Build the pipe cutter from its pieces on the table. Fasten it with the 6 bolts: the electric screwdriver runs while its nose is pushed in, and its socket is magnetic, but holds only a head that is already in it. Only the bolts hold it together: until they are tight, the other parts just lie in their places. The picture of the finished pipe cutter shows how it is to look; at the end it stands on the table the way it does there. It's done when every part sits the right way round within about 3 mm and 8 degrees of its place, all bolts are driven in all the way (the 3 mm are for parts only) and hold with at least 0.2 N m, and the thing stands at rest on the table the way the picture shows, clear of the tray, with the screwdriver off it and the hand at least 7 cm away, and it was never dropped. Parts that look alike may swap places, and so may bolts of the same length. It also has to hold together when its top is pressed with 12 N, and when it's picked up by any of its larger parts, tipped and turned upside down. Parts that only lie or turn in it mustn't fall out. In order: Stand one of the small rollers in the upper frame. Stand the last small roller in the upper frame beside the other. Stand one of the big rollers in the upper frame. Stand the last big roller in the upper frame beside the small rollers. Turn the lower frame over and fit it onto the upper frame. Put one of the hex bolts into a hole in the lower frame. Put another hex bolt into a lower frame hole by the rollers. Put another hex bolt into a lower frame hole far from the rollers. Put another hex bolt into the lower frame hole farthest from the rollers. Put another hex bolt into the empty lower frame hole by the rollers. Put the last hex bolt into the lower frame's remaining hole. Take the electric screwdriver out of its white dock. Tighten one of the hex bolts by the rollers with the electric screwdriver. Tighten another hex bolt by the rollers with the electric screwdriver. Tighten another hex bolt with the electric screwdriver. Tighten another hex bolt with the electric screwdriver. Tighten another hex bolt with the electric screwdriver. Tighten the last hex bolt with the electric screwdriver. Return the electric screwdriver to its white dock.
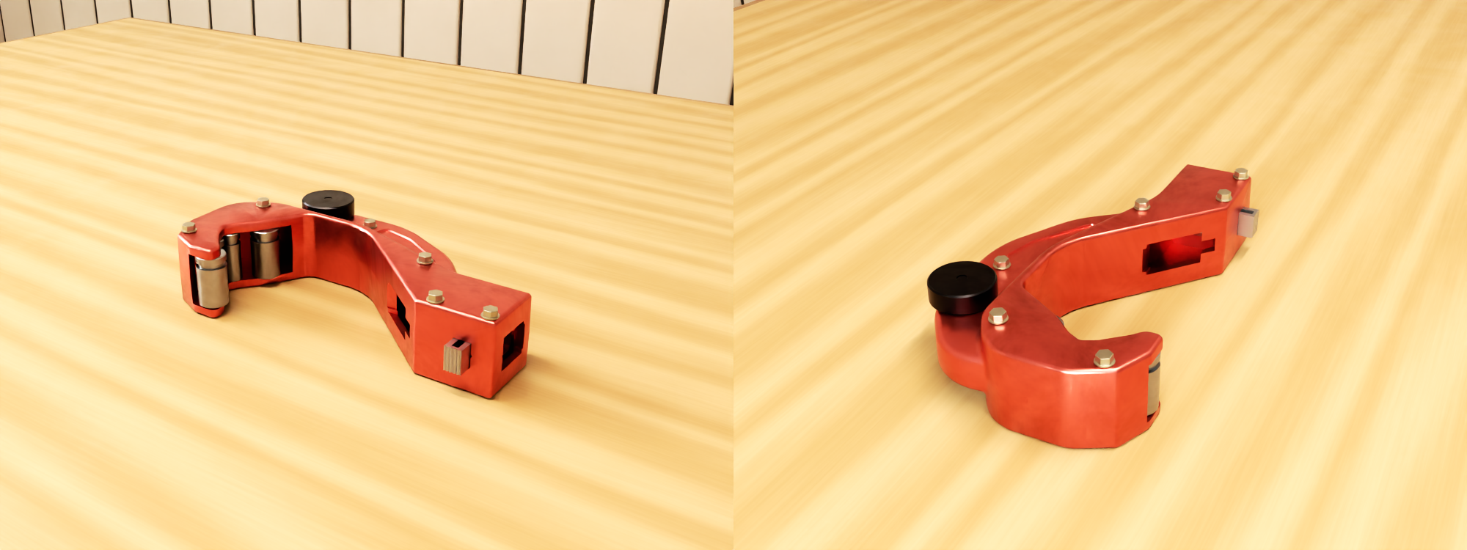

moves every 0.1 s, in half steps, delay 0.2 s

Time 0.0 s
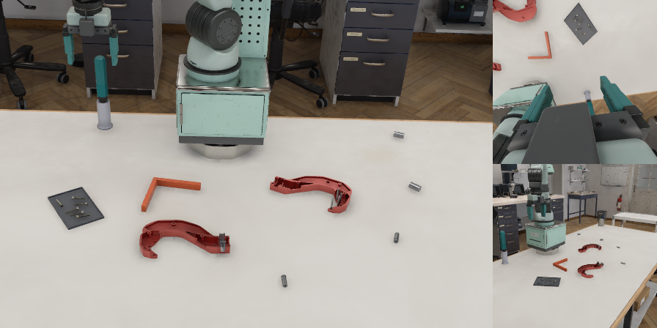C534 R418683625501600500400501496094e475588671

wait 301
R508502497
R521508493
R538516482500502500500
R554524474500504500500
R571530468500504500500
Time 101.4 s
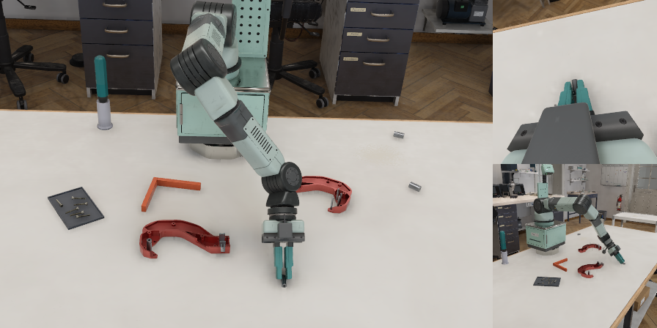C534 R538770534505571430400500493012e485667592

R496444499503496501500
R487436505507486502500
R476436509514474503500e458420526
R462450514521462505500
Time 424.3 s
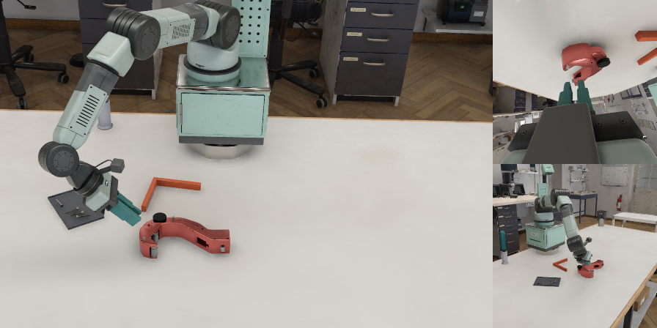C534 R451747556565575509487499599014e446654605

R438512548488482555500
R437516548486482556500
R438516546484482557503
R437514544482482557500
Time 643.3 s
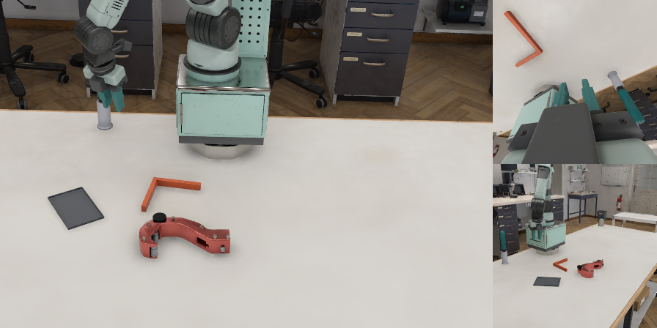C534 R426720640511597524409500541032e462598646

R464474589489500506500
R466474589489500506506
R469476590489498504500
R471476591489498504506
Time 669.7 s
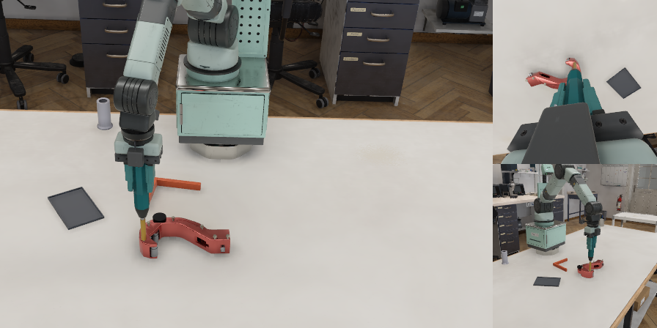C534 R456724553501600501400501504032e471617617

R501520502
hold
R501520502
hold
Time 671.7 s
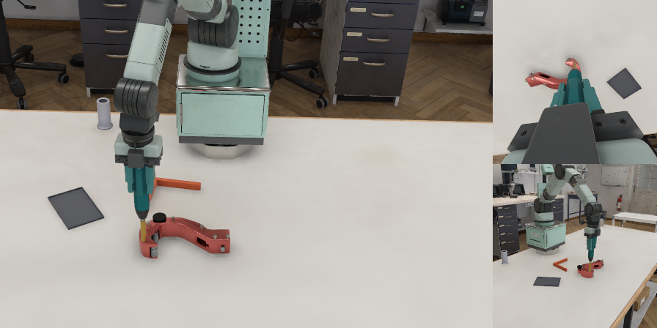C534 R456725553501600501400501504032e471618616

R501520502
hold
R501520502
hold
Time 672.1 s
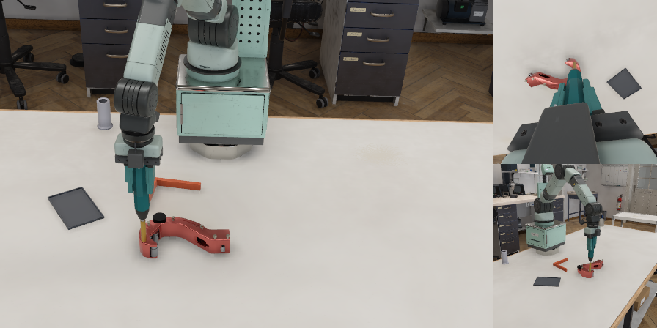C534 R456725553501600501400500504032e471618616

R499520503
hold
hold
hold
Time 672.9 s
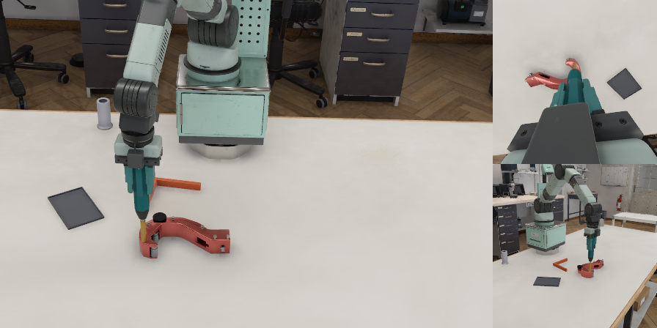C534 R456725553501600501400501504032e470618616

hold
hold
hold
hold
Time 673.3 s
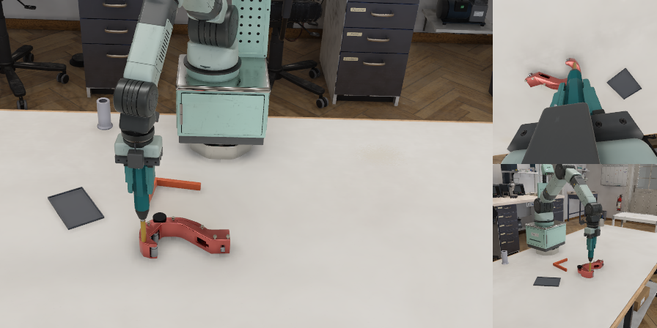C534 R456725553501600501400501504032e471618616

hold
hold
hold
hold
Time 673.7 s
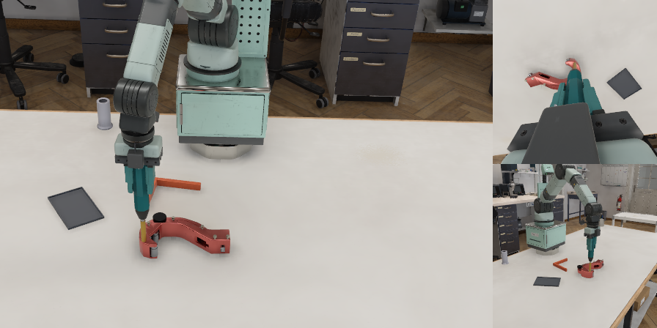C534 R456725553501600501400501504032e471618616

hold
hold
hold
R498516501
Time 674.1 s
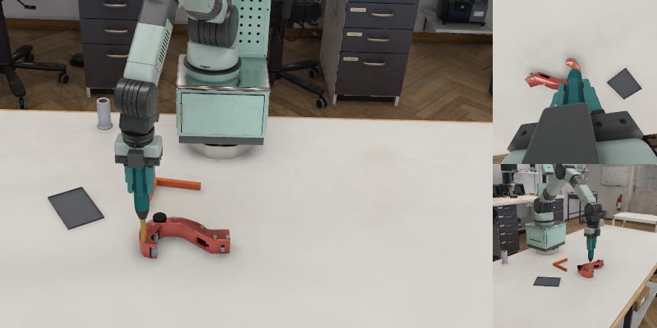C534 R456725553501600501400501504032e471618616

R497510499
R497506497
R496500495
R496498495
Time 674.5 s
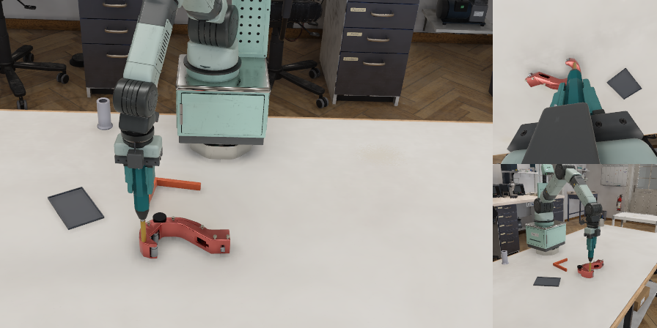C534 R456725553501600501400501504032e471618616

R497498497
hold
hold
hold
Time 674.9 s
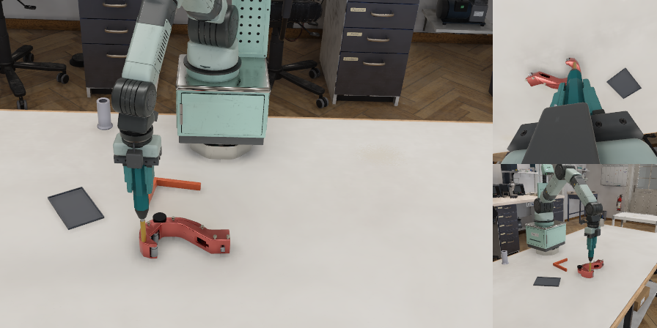C534 R455724552501600502400501504032e471618616

hold
hold
hold
hold
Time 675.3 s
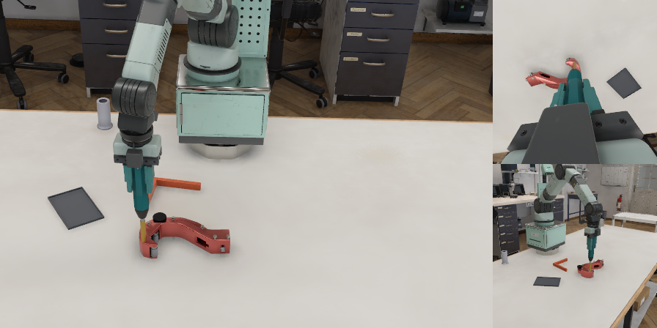C534 R455724552501600502400501504032e471618616

hold
R497498497
R497494497
R495494498
R497492497
R496492495
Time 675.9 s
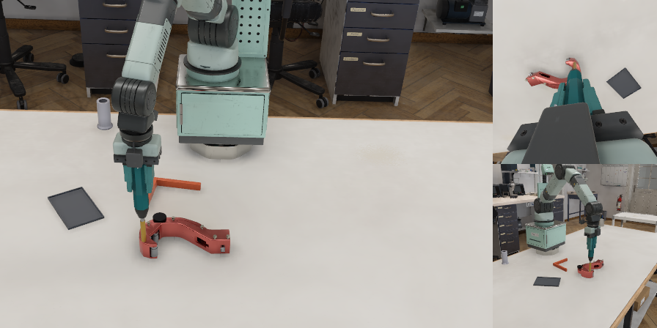C534 R455724552502600502400501504032e471618616

R498490494
R498490494
R498490494
R496490495
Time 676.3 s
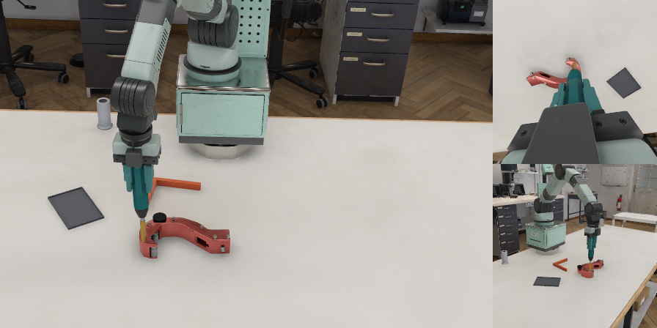C534 R455724552502600502400502504032e471618616

R499492498498500501500
hold
R500494500
hold
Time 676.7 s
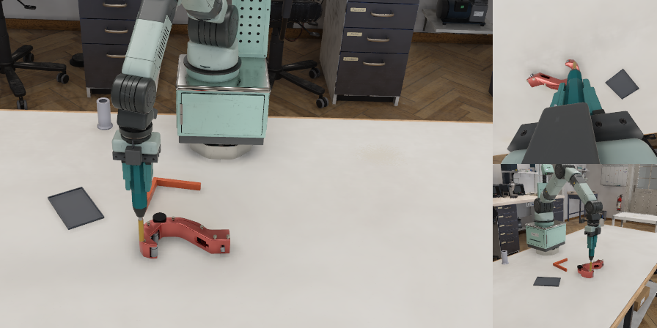C534 R455722551500600500400500504032e471617617

hold
hold
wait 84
R499496503
R499486504
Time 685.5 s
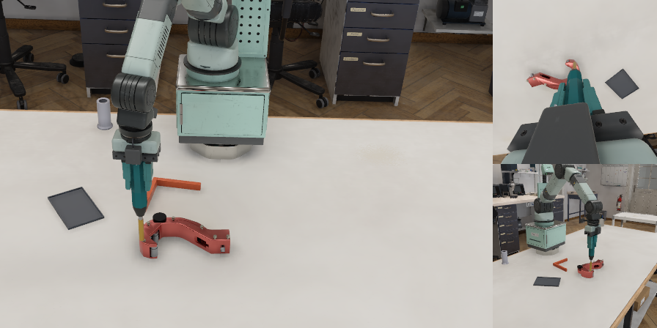C534 R455722551501600500400501504032e471617617

R501476510
R503476531
R506482553
R508492563
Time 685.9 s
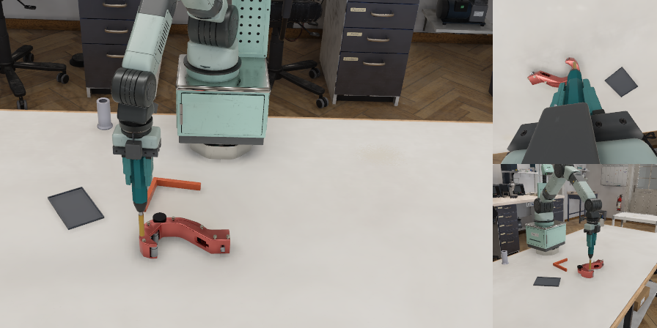C534 R455719553501600500400501504032e471615618

R508500557
R506506540
R504510524
R501506510
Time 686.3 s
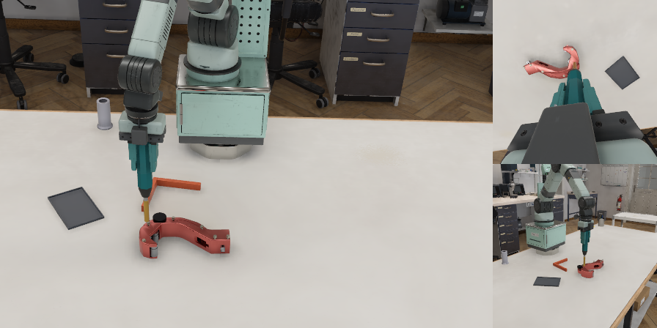C534 R456718564500600499400500504032e473608626

hold
R500498500
hold
hold
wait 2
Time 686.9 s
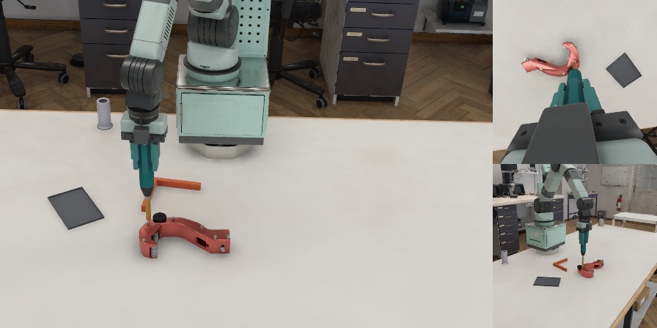C534 R457720567500600500400500505032e473607627

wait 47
R500500500
R498504501
R498506501
R500506500
R500506500
R500504500
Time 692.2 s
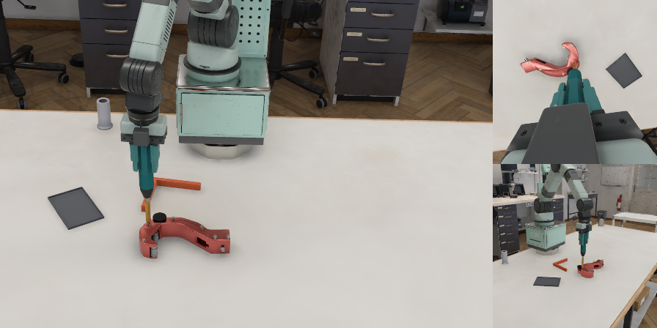C534 R457721568500600500400500505032e473608626

R500504500
hold
R500504500
hold
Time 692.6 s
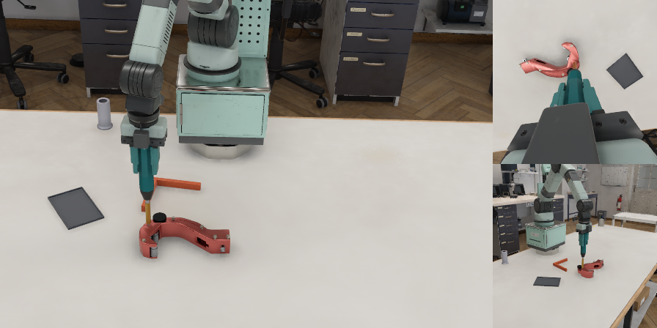C534 R457722567501600500400501505032e472608626

R501502502
hold
hold
hold
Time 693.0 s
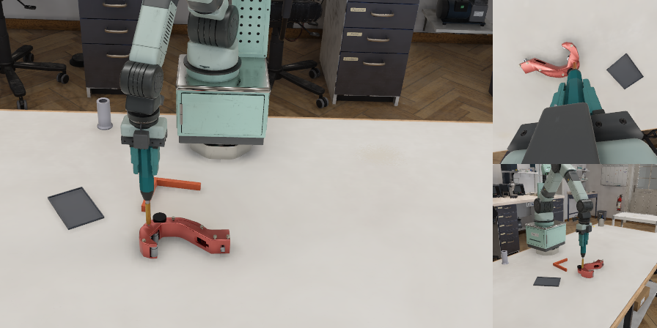C534 R457722568500600500400501505032e472608626

hold
hold
hold
R500502500
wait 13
R500504500
R500508500
R500512500
R500514500
R500514500
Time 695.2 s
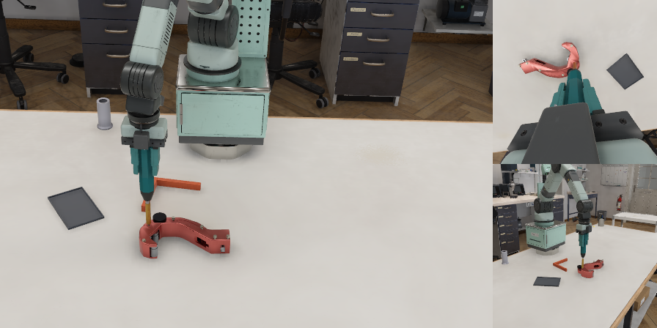C534 R457723568500600500400500505032e472609625

R500516500
R501518502
R501518502
hold
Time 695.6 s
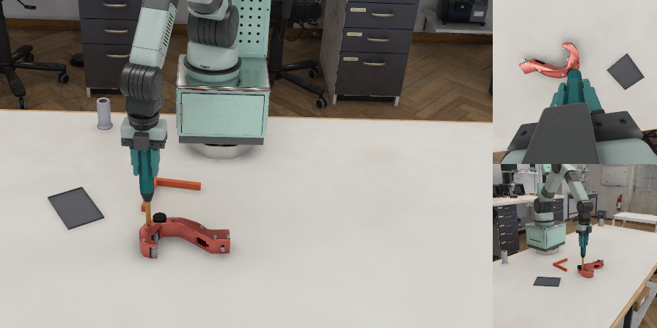C534 R457723567501600500400501505032e472609625

R501518502
R501520502
hold
hold
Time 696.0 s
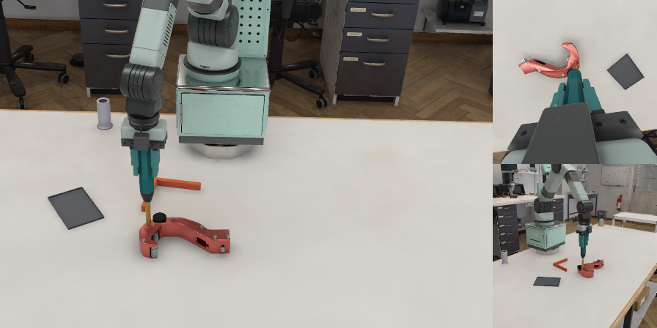C534 R457724567501600500400501505032e472609625

hold
hold
hold
R501520502
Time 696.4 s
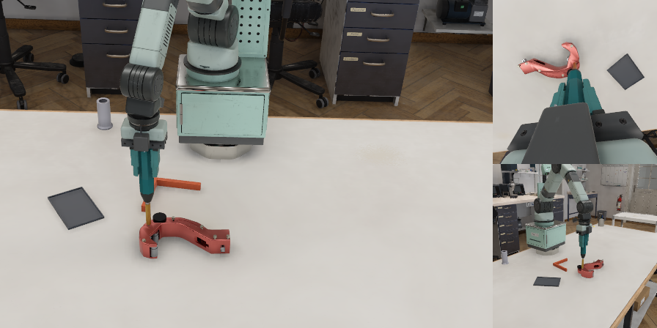C534 R457724567501600500400501504032e472609625

hold
hold
hold
hold
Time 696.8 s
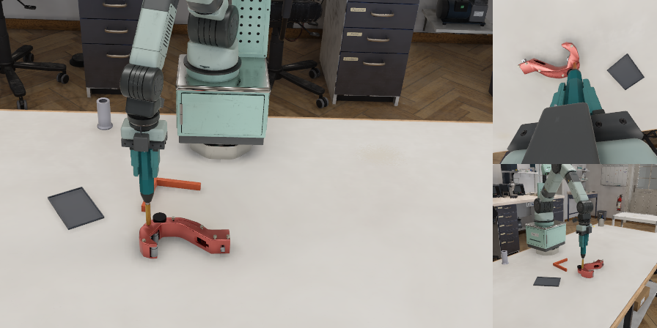C534 R457724567501600500400501505032e472609625

hold
hold
R501520502
hold
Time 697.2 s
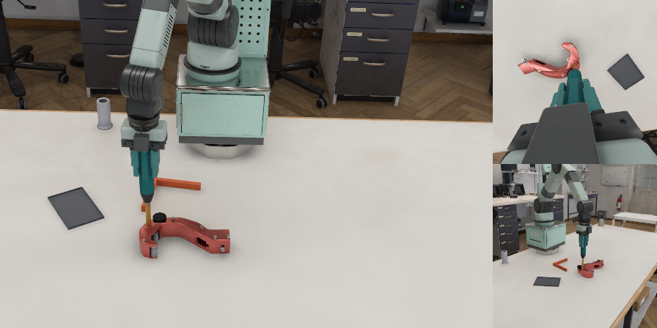C534 R457724567501600500400501505032e472609624

hold
hold
hold
hold
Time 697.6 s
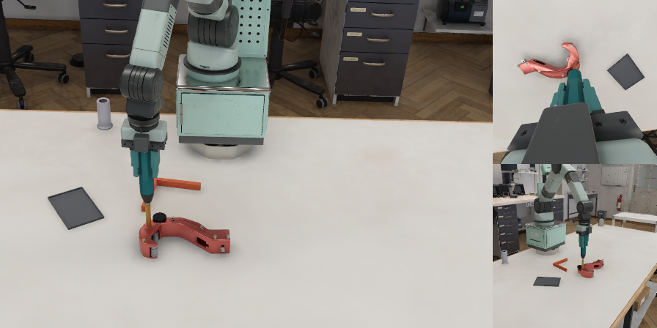C534 R457724567501600500400501505032e472609624

hold
hold
R501520502
hold
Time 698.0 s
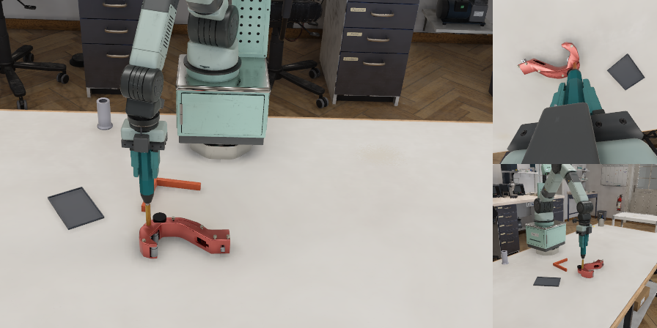C534 R457725567501600500400501505032e472609624

R501518502
hold
R501518502
hold
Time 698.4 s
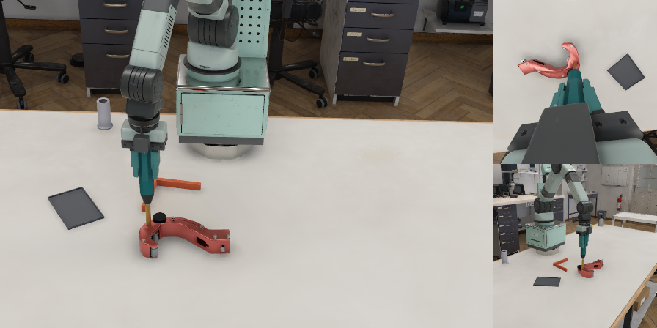C534 R457725567500600500400500505032e472610624

R501518502
hold
R501520502
hold
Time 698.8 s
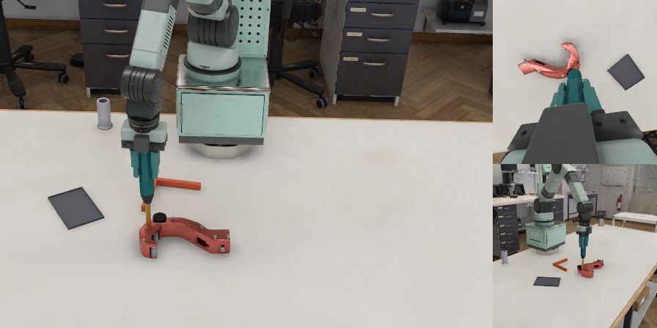C534 R457725567500600500400500505032e472610624

hold
R501518502
hold
hold
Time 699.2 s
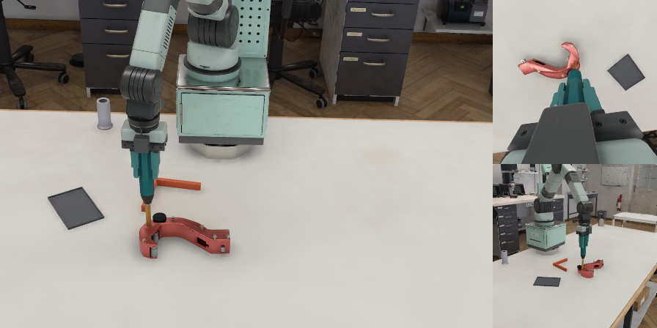C534 R457725567500600500400500504032e472610624

hold
hold
hold
hold
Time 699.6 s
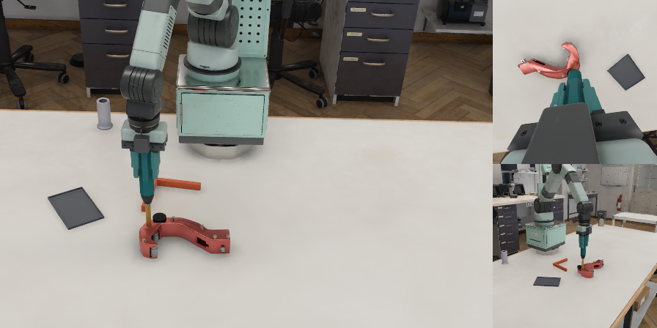C534 R457725567500600500400500504032e472610624

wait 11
R501516502
R499510503
R499504503
R496498501
R498496501
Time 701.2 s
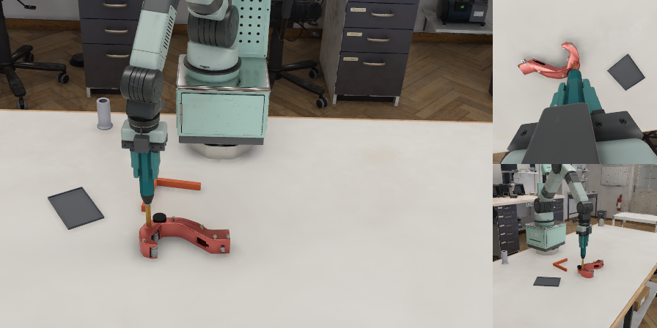C534 R457725567501600500400501504032e472610624

R498496501501500502500
R498496501
hold
hold
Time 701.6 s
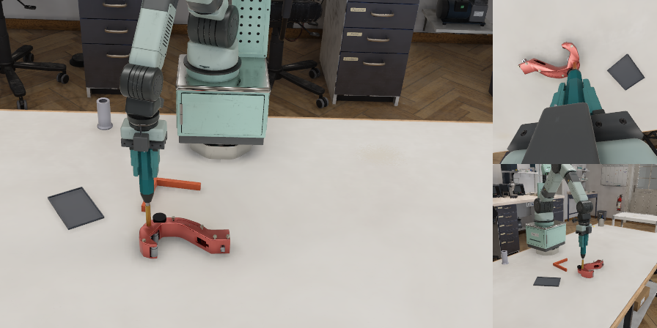C534 R457724567501600500400501504032e472609625

hold
hold
hold
hold
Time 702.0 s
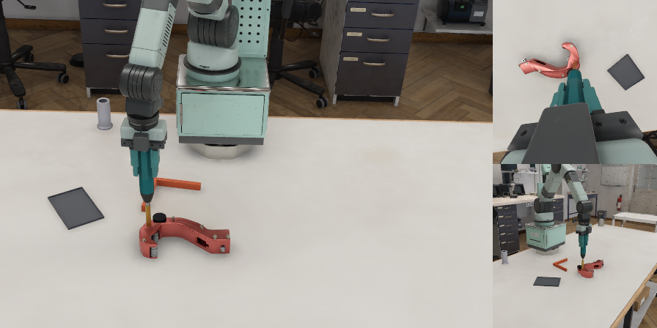C534 R457724568501600500400501504032e472609625

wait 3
R500498500
hold
R500496500
R498494501
hold
R498492501
R497492499
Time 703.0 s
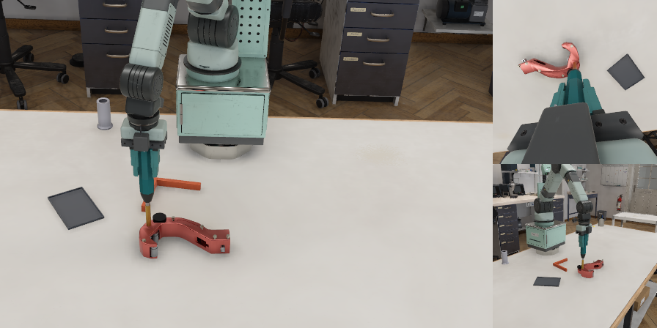C534 R457724568501600500400501504032e472609625

hold
R500496500
hold
R502494499
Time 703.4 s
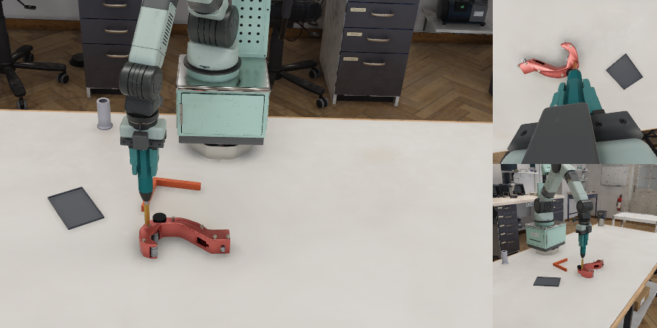C534 R456723567500600500400500504032e472609625

hold
R500496500
hold
hold
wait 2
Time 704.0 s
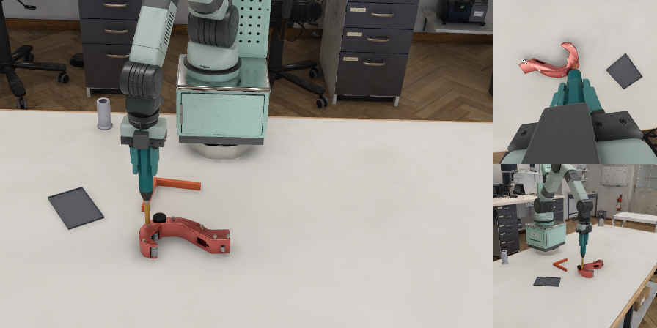C534 R456723567500600500400500504032e472608625

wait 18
R500488500
R499476498
R510472505
R528476518
R545484531
R556490537
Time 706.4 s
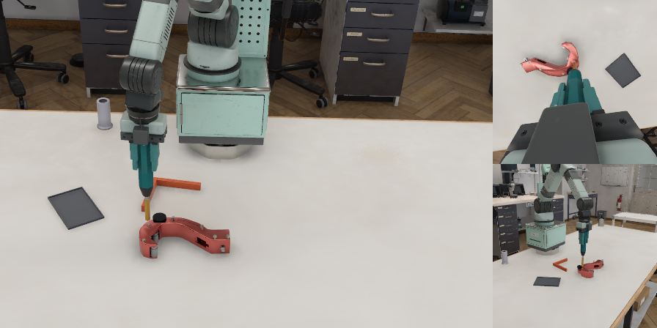C534 R457719568500600500400500504032e473607627

R553502534500498500500
R542516527
R526522518
R512518509
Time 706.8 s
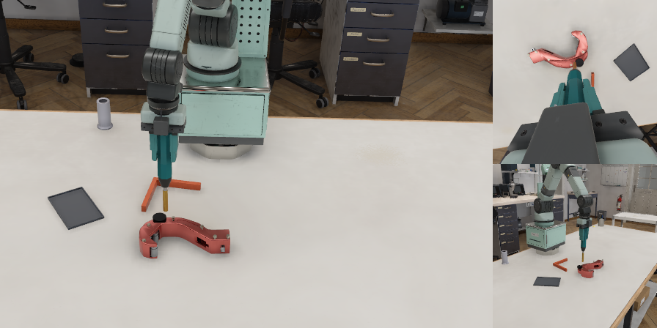C534 R468718575500600500400500504032e479602633

R503510501
hold
hold
hold
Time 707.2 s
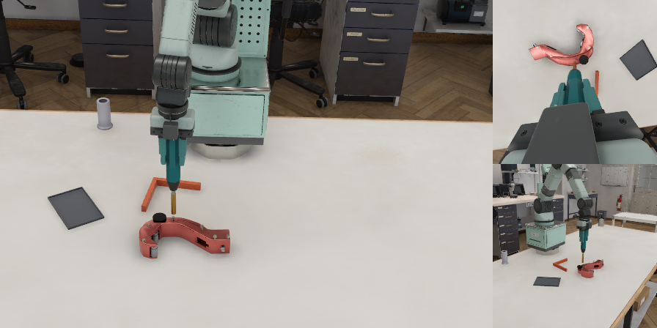C534 R471722577500600500400500504032e480603631

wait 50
R500498500
R500502500
R500506500
R500508500
R498510501
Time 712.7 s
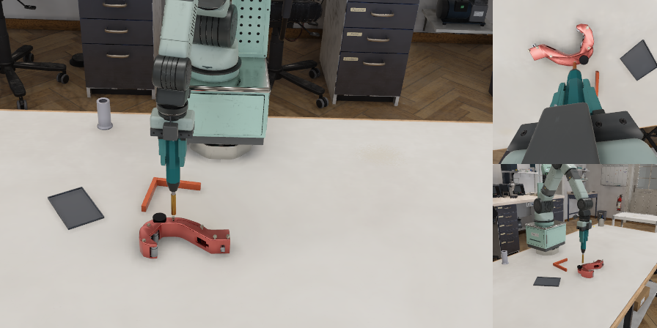C534 R471723577500600500400500504032e480603631

R498510501
R498506501
R500504500
R500508500
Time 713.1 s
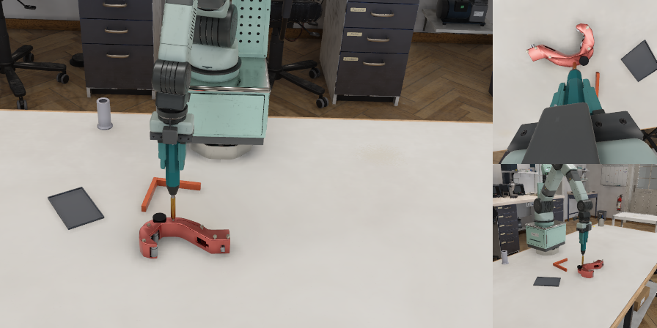C534 R471725577500600500400500504032e480604630

R500508500
R500508500
R501508502
R501508502
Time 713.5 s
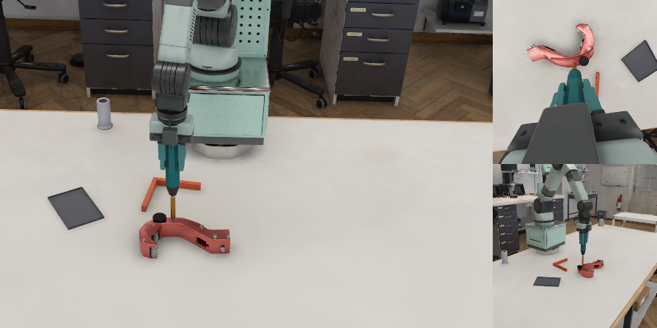C534 R471725577500600500400500504032e479604629

hold
hold
hold
hold
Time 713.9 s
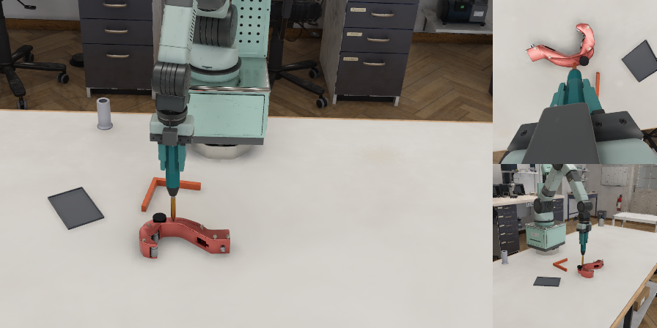C534 R471726577500600500400500504032e479604629

hold
hold
hold
hold
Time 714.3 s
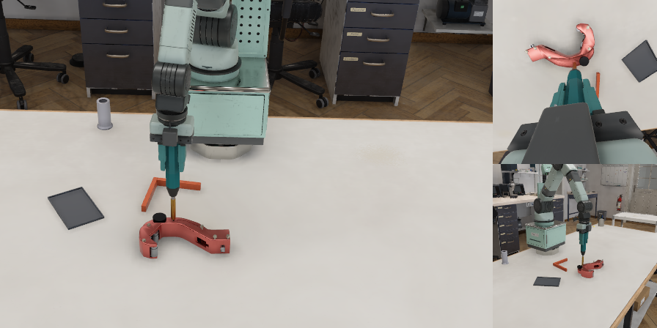C534 R471726577500600500400500504032e479604629

hold
hold
hold
hold
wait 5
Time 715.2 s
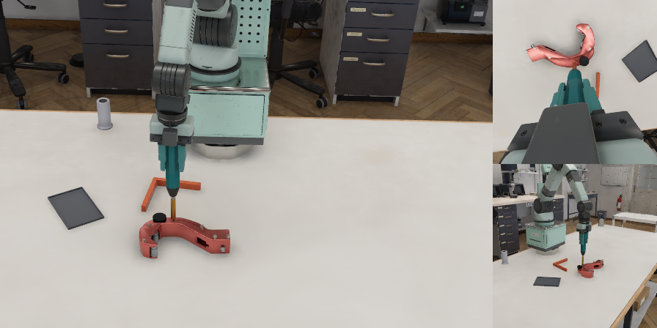C534 R471726577500600500400500504032e479605629

hold
hold
hold
R500506500
